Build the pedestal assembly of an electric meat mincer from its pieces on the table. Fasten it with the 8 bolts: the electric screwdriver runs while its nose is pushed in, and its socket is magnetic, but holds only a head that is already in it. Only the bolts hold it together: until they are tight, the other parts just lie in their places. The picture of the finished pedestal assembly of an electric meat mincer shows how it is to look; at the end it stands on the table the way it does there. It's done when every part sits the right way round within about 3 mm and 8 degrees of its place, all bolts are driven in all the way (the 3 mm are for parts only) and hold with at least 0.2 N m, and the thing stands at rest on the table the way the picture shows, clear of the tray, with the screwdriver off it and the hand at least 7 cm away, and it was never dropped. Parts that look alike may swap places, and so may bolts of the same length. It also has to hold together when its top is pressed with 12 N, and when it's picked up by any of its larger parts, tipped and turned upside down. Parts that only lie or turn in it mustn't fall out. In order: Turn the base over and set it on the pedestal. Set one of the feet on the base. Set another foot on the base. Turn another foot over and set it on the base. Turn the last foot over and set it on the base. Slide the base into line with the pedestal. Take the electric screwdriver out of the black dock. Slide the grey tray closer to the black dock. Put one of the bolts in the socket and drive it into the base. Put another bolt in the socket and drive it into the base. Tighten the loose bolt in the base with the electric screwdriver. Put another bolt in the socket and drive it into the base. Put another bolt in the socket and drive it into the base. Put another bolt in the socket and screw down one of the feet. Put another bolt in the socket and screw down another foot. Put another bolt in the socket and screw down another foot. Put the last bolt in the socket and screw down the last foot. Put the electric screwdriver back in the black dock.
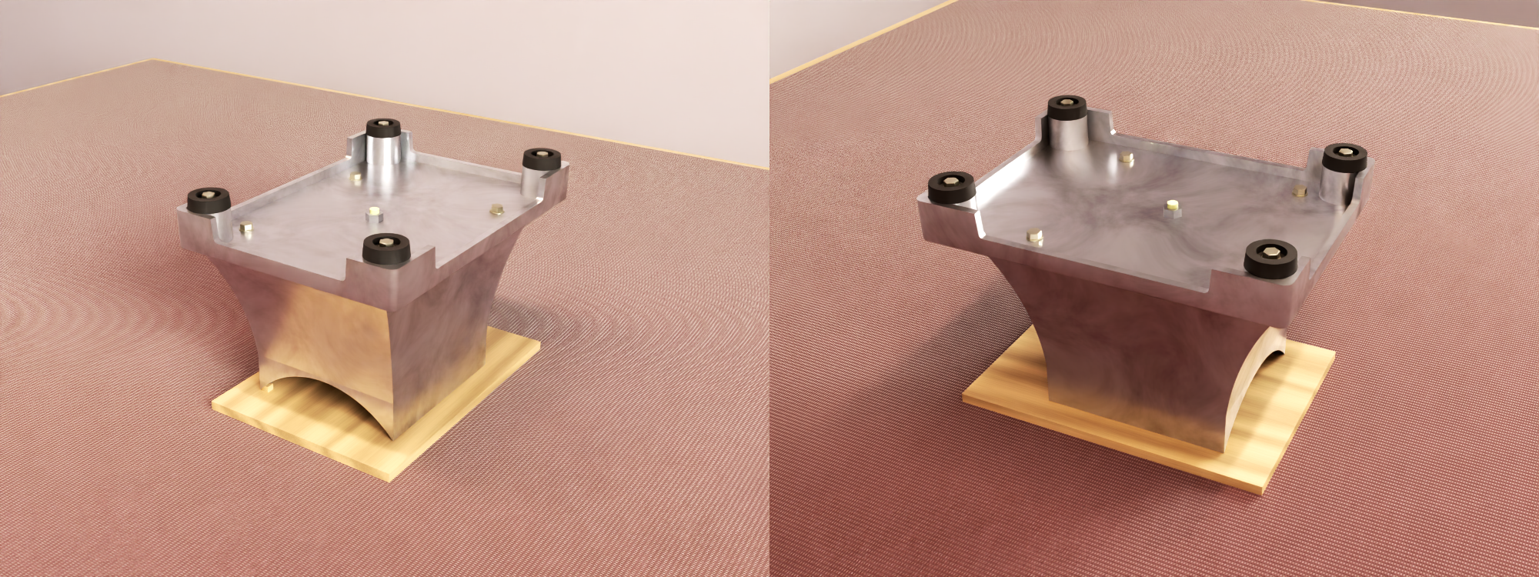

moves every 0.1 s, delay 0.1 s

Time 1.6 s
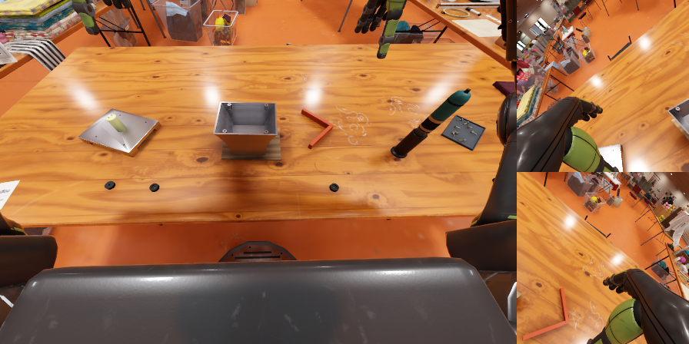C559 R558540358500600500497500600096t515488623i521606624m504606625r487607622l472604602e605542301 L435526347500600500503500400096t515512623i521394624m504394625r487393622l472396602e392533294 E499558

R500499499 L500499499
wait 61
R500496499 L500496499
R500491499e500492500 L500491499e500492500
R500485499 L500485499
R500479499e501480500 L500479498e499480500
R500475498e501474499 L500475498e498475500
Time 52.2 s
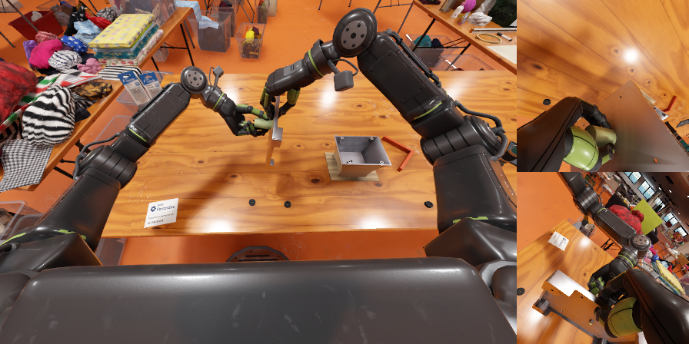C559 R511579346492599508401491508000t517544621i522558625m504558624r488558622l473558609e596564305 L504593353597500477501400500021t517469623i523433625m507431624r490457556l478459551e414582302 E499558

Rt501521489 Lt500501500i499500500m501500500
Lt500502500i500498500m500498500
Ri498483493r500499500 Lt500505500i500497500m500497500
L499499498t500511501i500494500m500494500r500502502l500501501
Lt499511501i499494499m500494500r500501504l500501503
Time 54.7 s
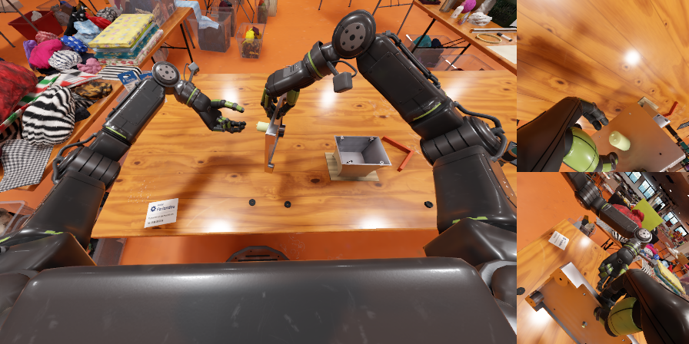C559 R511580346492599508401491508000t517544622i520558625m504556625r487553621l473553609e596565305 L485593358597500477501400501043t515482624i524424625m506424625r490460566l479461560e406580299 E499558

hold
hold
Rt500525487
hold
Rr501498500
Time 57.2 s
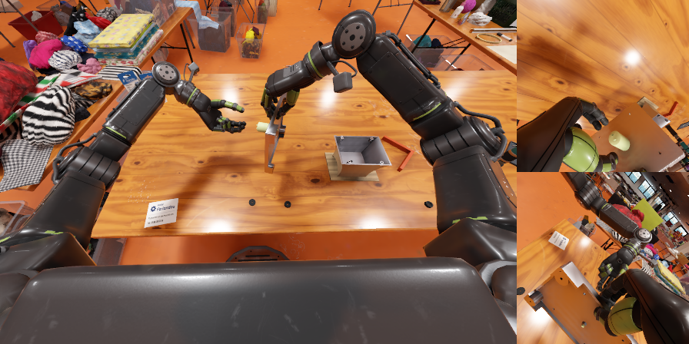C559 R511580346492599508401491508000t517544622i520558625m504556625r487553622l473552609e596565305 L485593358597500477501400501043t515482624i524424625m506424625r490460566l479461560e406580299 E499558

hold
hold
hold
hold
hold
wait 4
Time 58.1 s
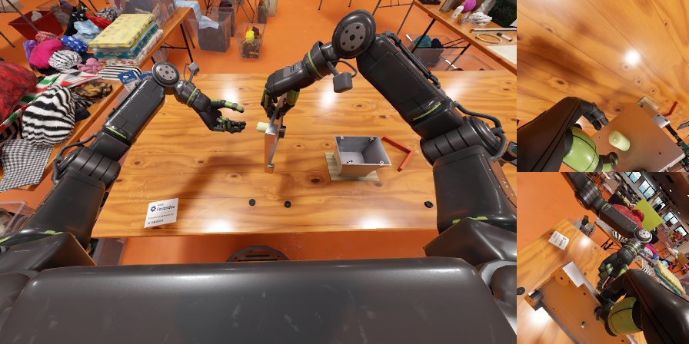C559 R511580346492599508401491508000t517544622i520558625m504556625r488553622l473552609e596565305 L485593358597500477501400501043t515482624i524424625m506424625r490460566l479461560e406580299 E499558

hold
Rr500498499
R500495499t498525486
R500492499
R501490499
R501489498
R500491498
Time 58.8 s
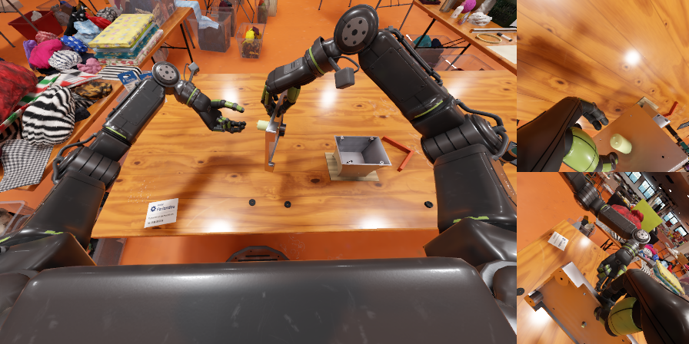C559 R511578346492599508401491508000t516544622i520558625m504556625r487553622l473552609e595564306 L485593358597500477501400501043t515482624i524424625m506424625r490460566l479461560e406580299 E499558

hold
R500495499
R500495499
hold
hold
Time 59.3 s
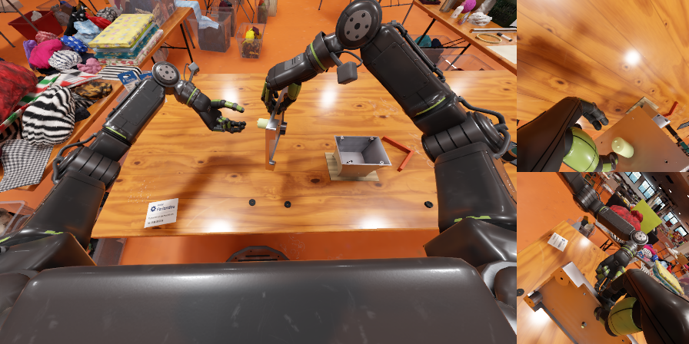C559 R511576346492599508401491508000t516544622i520558625m504556625r487553622l473552609e595563306 L485593358597500477501400501043t515482624i524424625m506424625r490460566l479461560e406580299 E499558

hold
hold
B498494500
B495484500
B491473500
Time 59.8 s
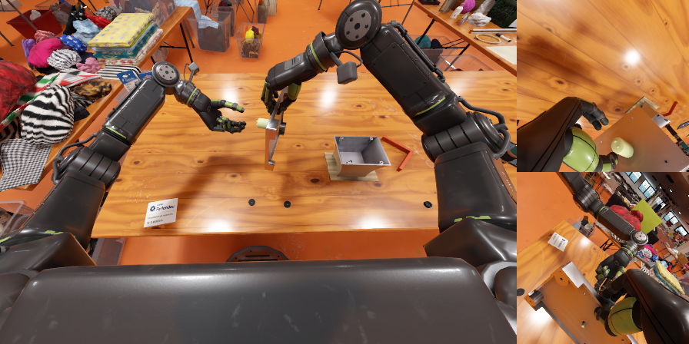C559 R511576346492599507401492508000t516544622i520558625m504556625r487553622l473552609e596563306 L485593357597500477500400501043t515482624i524424625m506424625r490460566l479461560e407580299 E499558

B488463500
B485454500
B483448500
B482443500
B481440500
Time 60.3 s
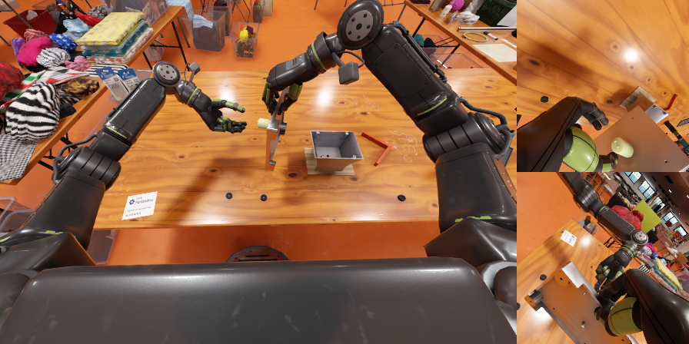C559 R512576346492599508401491508000t516544622i520558625m504556625r487553622l473552609e593563307 L485593357597501477501400500043t515482624i524424625m506424625r490460566l479461560e404580300 E499558

B480439499
B481440499
B482444500
B484451500
Rt498525486 B487458500
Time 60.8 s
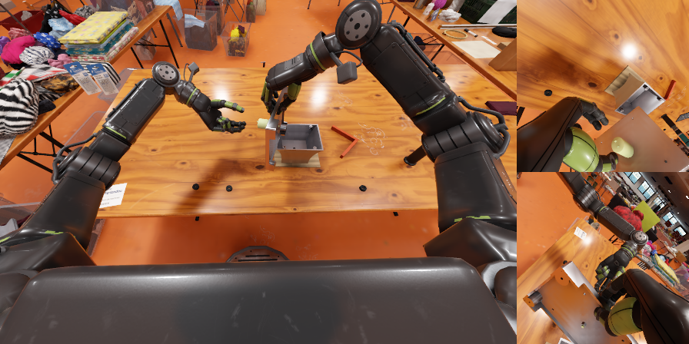C559 R511576346492599508401491508000t516544622i520558625m504556625r487553622l473552609e594563306 L485593358597501477501400500043t515482624i524424625m506424625r490460566l479461560e406580299 E499558

Ri499479491 B490467500
B492478500
Ri497480491 B496489500
Ri494484493r501495498
Ri497483492
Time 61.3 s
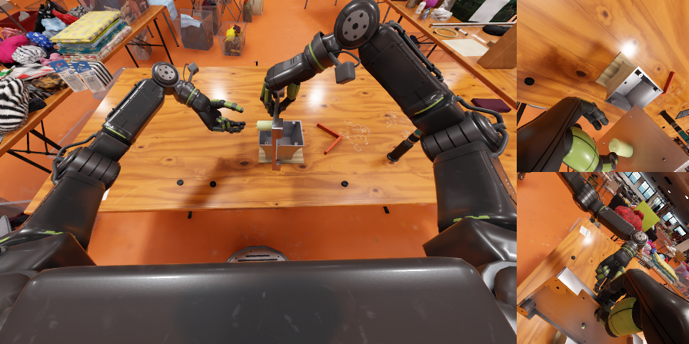C559 R510576346492599508401491508000t513543622i519556625m504556625r487556623l473552609e593563307 L484593358597501477501400500043t515482624i524424625m506424625r490460566l479461560e405580299 E499558

Rt503527486i501480491r501496499
Ri499481491r500497499
Ri495483492m500493497
Rt503528485i494486494r501492497
Rt505528485i499484492r501493497l500501500
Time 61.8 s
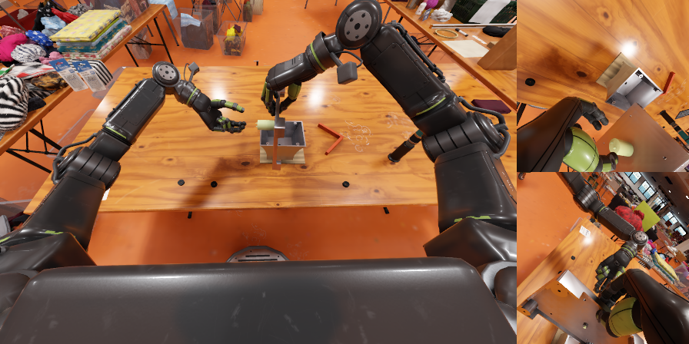C559 R511576346492599508401491508000t512542622i521556625m504556625r487556623l473552609e595563306 L485593357597501477501400500043t515482624i524424625m506424625r490460566l479461560e406580299 E499558

Ri499482491r501495498
Rt505528485r501497499
Ri499482492m500494497r501496499l500499500
Rt506528485i504482492
Rr500499499
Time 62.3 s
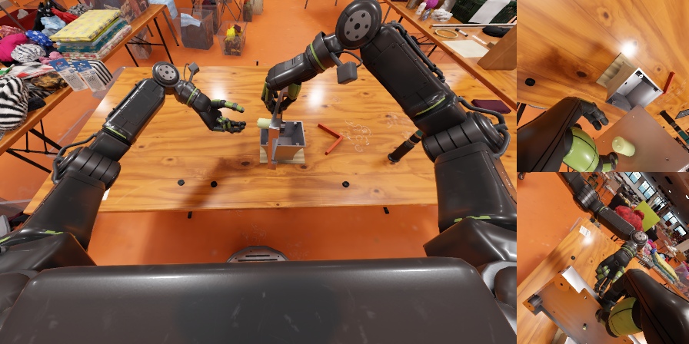C559 R511576346492599507401491508000t512542622i517556625m504555625r487554623l473553609e595563306 L485593358597500477501400501043t515482624i524424625m506424625r490460566l479461560e407580299 E499558

Rr500499499
Ri494485493r500496498l500501500
Ri492487494r501491497
Ri493485493
Ri497483492r501495498
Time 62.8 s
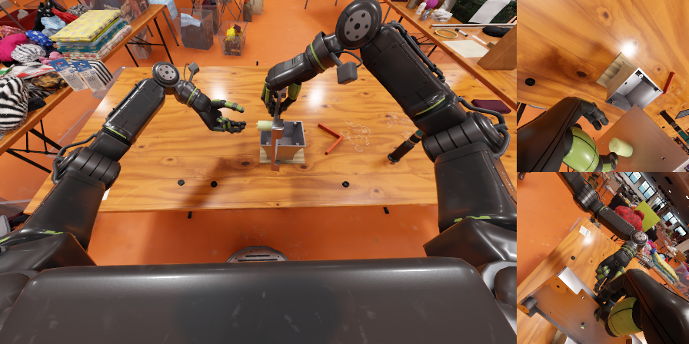C559 R511576346492599508401491508000t515542623i522556625m503556625r487554623l473553609e595563306 L485593358597500477501400501043t515482624i524424625m506424625r490460566l479461560e406580299 E499558

Ri499481491r500501500l500499500
Rt504528484i499480491r500503501
Rr501499499
Ri502481492r501496499
Rt504527486m501495498r501493497l500501500
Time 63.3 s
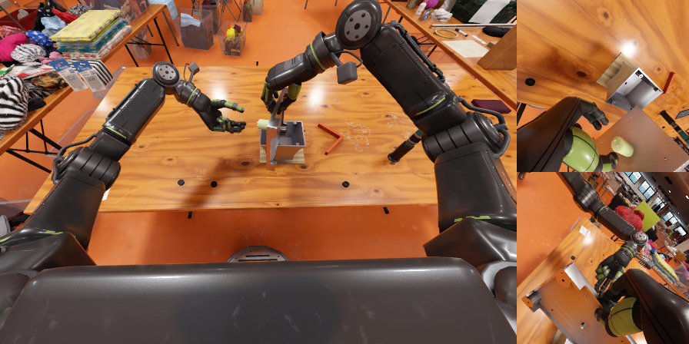C559 R511576346492599508401491508000t515543622i517557625m503555625r487554623l473552609e595563306 L485593358597500477501400501043t515482624i524424625m506424625r490460566l479461560e406580299 E499558

Rr500495498
Rt503527485r500497499
Rm500495497
Rr501498499l500499500
hold
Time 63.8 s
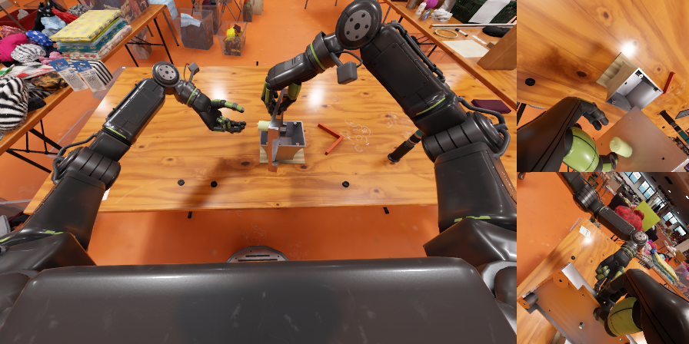C559 R511576346492599508401491508000t517543622i523557625m504555625r487554623l473553609e595563306 L485593358597500477501400501043t515482624i524424625m506424625r490460566l479461560e406580299 E499558

hold
R500497499500500499500r500497499
R501499500498500495500l500501500
R501500501496500491500
R502502502495500486500r500498499
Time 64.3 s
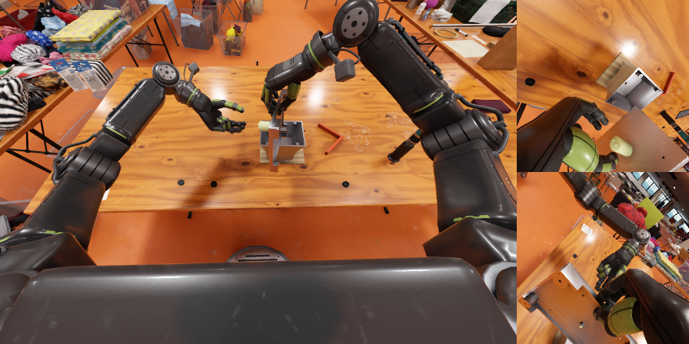C559 R511577346497600505400496508000t517543622i523557625m504556625r487554623l473553609e594562307 L485593358597500477501400501043t515482624i524424625m506424625r490460566l479461560e406580299 E499558

R502503503495500483500
R502503504496499482500t501528485l500499500
R502502504498498482500i497481491m501494497r501497499
R502502503499495482500
R503502502500491484500
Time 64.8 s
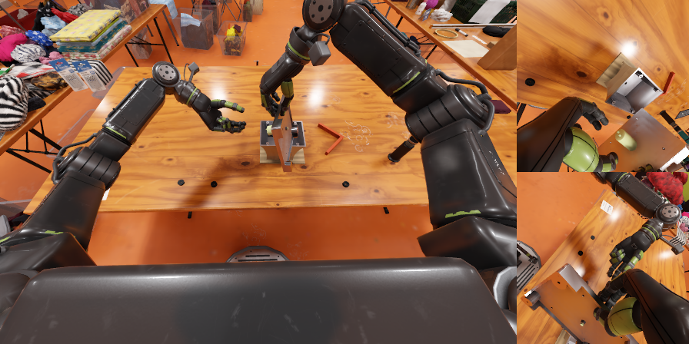C559 R514580349528596499404528505000t517543622i523557625m504556625r487554623l473552609e584554313 L485593357597500477501400501043t515482624i524424625m506424625r490460566l479461560e407580299 E499558

R502502501501488486500l500501500
R502501500501486488500
R502502500501485489500t501528484
R502502500502485489500
R502502500503485488500l500499500e490485502
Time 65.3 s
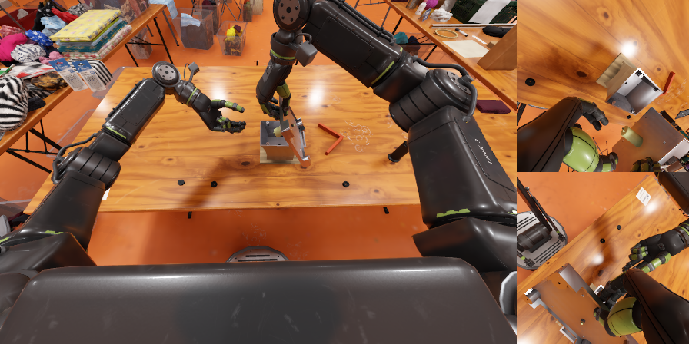C559 R516582350548587510415549483000t517543622i523557625m504556625r487555623l473553609e574549316 L485593357597500477501400501043t515482624i524424625m506424625r490460566l479461560e407580299 E499558

R503501499504485488500i496480490e492482501 Le502500501
R503501499504485489500r500497499
R503504498503485490500e493491501
R502499499504484491500t501529484i490482491r501493497l500501500e496484500
R504502499504483492500t502529484
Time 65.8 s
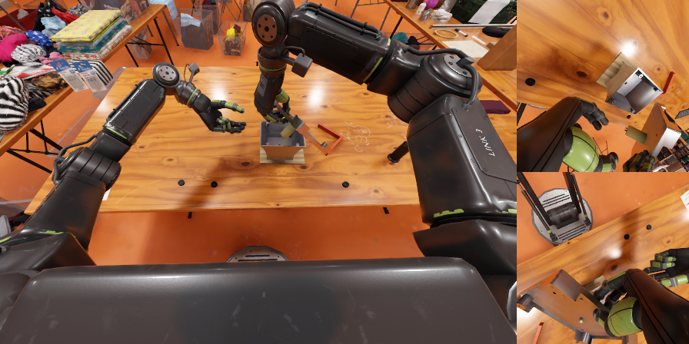C559 R518585352558575531433566465000t517542623i529554624m504556625r487557624l473552609e571545317 L485594357597500477500400500043t515482624i524424625m506424625r490460566l479461560e407581299 E499558

R505504499503483494500
R505503500503482496500
R505502500503482497500i495479490r501495498l500499500
R505502500502482497500t503528484
R506502500502482498500e511499496
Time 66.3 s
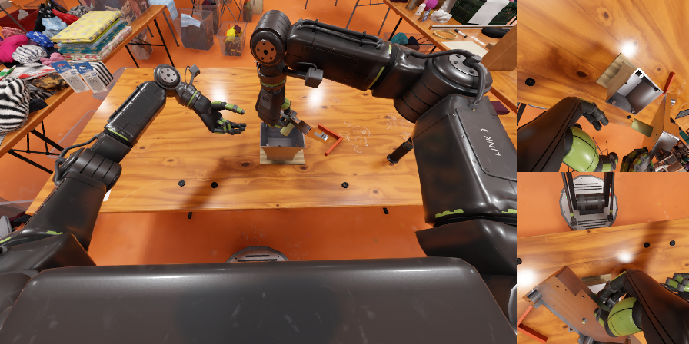C559 R519588353551569552452573451000t516543622i524556625m504556625r487555623l473553609e573543316 L485595357597500477501400501043t515482624i524424625m506424625r490460566l479461560e407581299 E499558

R507502500501481499500i498479490r501496499
R507501500501481499500r501497499l500501500
R506499500501482499500i499480491m500493497
R506502501501482500500r500499500
R507502501501481500500
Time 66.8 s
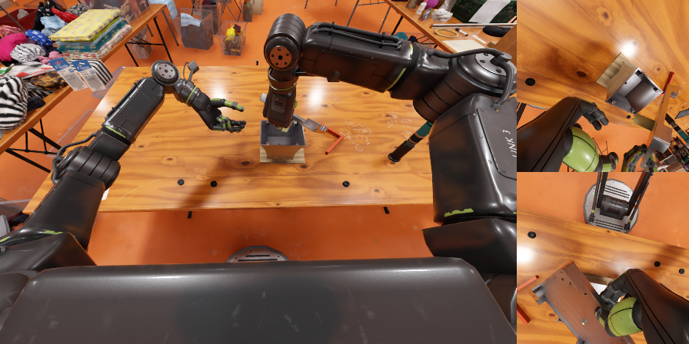C559 R522588355529567568474574438000t517545621i522558625m504556624r488554623l473553609e580542314 L485592358597500477501400500043t515482624i524424625m506424625r490460566l479461560e406580299 E499558

R507502500501481499500i496478490r500497499l500499500
R506501500501482498500i495478489
R505501501501482498500i497478490
R505501501501482497500i501479491r500499500
R506501501501482496500r500501501l500501500
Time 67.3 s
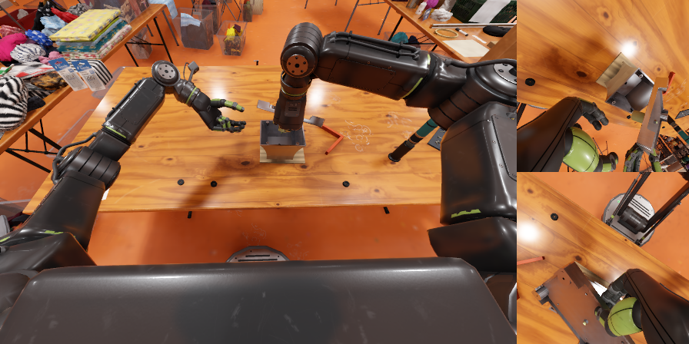C559 R524590356507567574496574433000t517545621i518558625m504556625r488553623l473552609e587544312 L485592357597500477501400501043t515482624i524424625m506424625r490460566l479461560e406580299 E499558

R506501500501483496500i504480491r500502501e508498496
R504500500501486497500t503524487i504480492m501495498r500497498
R502499500501490498500i500478490
Ri495478490m501492497r501495498l500499500
R500497499501499500500t499524487
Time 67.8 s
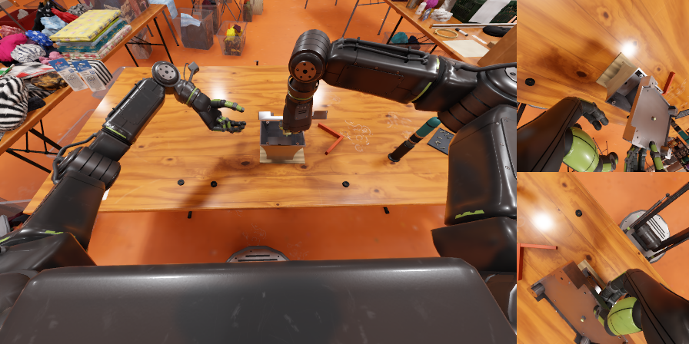C559 R526592357490567573519574435000t519546621i522559626m504557625r487555623l473553609e590544310 L485593357597500477501400500043t515482624i524424625m506424625r490460566l479461560e406580299 E499558

Rm500493497r500499500
Ri496477489
Rr500498499l500501500
hold
Rt498525486m501492496
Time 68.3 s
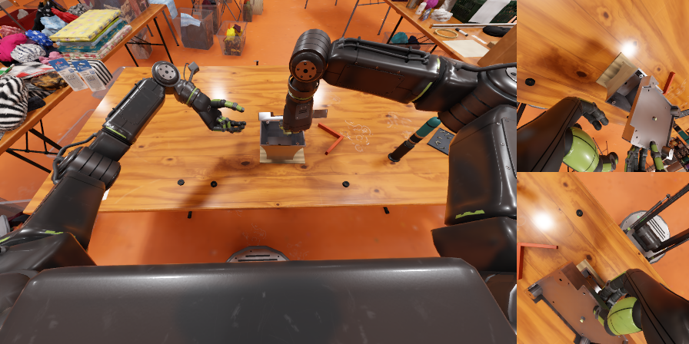C559 R526592357489567573520574435000t519546621i524558626m504556625r487555623l473553609e591544310 L485593357597500477501400501043t515482624i524424625m506424625r490460566l479461560e406580299 E499558

hold
Ri496477489l500499500
hold
Rt498524486
Rt498524486i499477490
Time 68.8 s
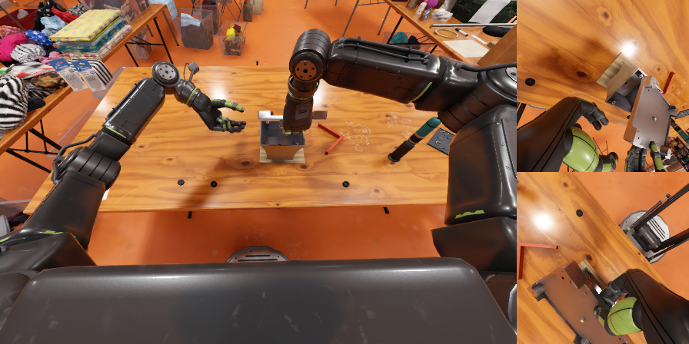C559 R526592357489567573520574435000t518546621i520559625m505556625r487554623l473552609e591544310 L485593357597500477501400501043t515482624i524424625m506424625r490460566l479461560e406580299 E499558

Rl500501500
Rr500499500
Rt498524487
Ri501477490r500501500
Rl500499500
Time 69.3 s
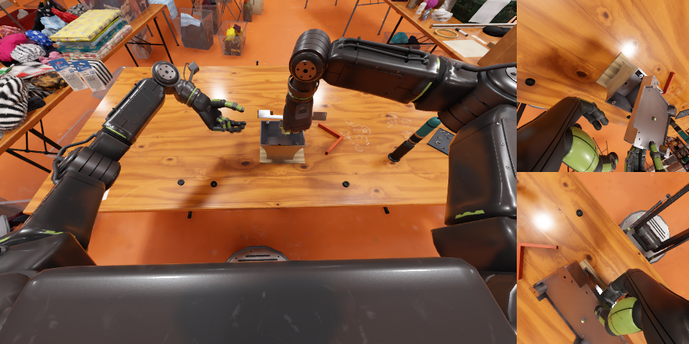C559 R526592357489567573520574435000t517546621i519559626m505556625r487554623l473553609e591544310 L485593357597500477501400501043t515482624i524424625m506424625r490460566l479461560e407580299 E499558

hold
Rr501498499
Rm500491495
Rl500501500
Rr500499500
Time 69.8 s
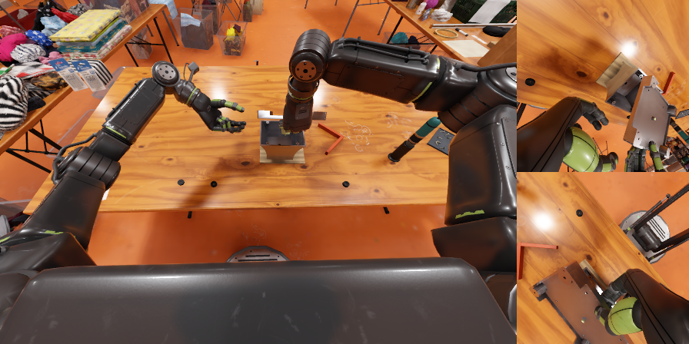C559 R526592357489567573520574435000t517546621i518559626m504557625r488554623l473552609e591544310 L485593357597500477501400501043t515482624i524424625m506424625r490460566l479461560e407580299 E499558

hold
hold
Rt498524486l500499500
Rr500500501
hold
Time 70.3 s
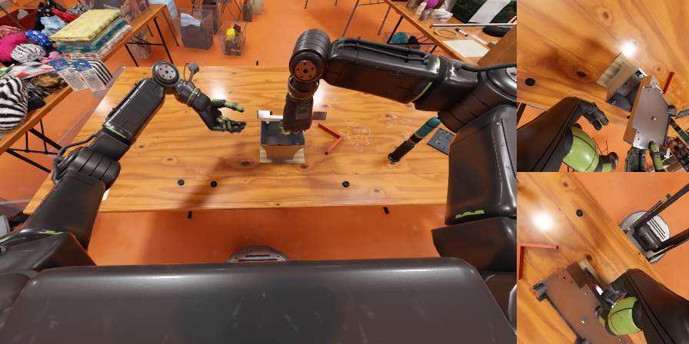C559 R526592357489567573520574435000t516546621i518559626m504557625r487554623l473553609e590544310 L485593357597500477501400501043t515482624i524424625m506424625r490460566l479461560e407580299 E499558

Rr500501500
Rr499502500l500501500
hold
Rt499521489i501478491m500492497r501493497
hold
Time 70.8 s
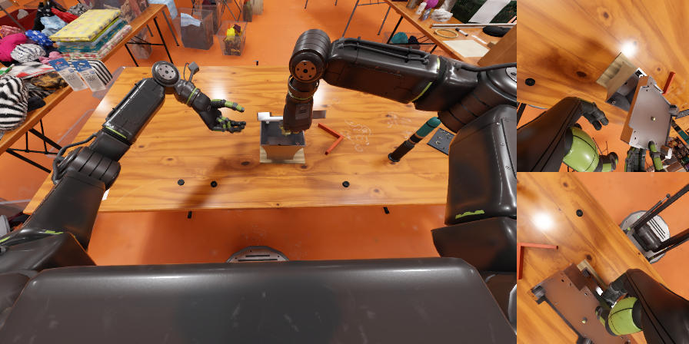C559 R526592357489567573520574435000t516546621i519559626m504557625r487557624l473553609e590544310 L485593357597500477501400501043t515482624i524424625m506424625r490460566l479461560e407580299 E499558

Rt499523487i498477489m500490495r501496499l500499500
Ri493479490r500496498
hold
Rt501525486
Ri496479490r501495498l500501500
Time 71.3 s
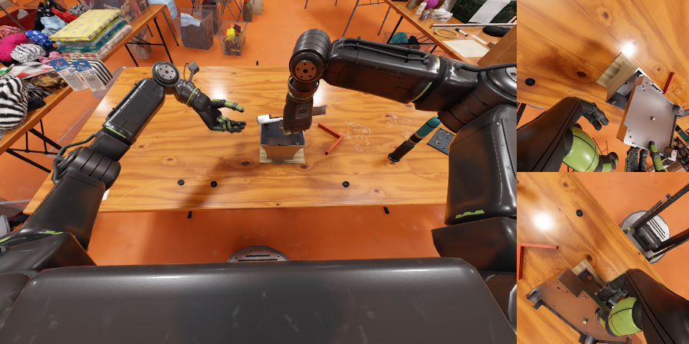C559 R526592357489567573520574435000t514544622i524557625m503557625r486556624l473552609e590544310 L485593357597500477501400501043t515482624i524424625m506424625r490460566l479461560e407580299 E499558

hold
Rt502525487
R500500500501499502500t504525487r501497499
R500505502502497506500l500499500
R501509504502496509500
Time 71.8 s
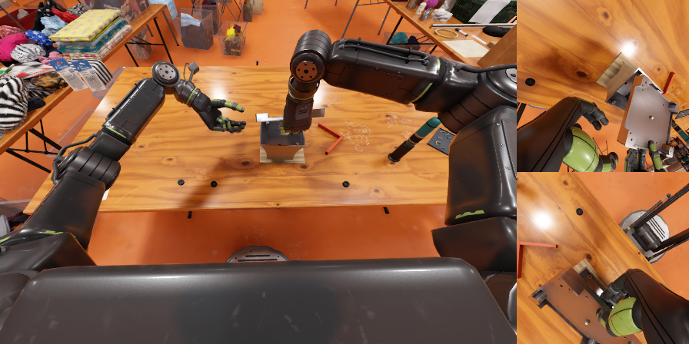C559 R526592358488567573520574436000t513545622i519557625m503556625r487555623l473553609e591544310 L485593357597500477501400501043t515482624i524424625m506424625r490460566l479461560e407580299 E499558

R501511504501496508500r500498500
R500510503501498505500
R499508500t505525487r500499500l500501500
R499508496503500501500t505525486r500501500
R499510491507499501500
